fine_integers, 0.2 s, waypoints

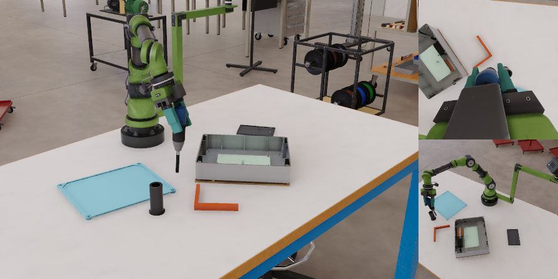R 485 -230 260, 39 13 -91, 30 -95 -1, 41. Camera 1523 -1155 803, -65 65 -39, 71 71 0
48518,-22961,25962,-29686,-4558,-6339,4143

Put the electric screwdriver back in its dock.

47224,-27606,26060,-29169,-5889,-6838,3177
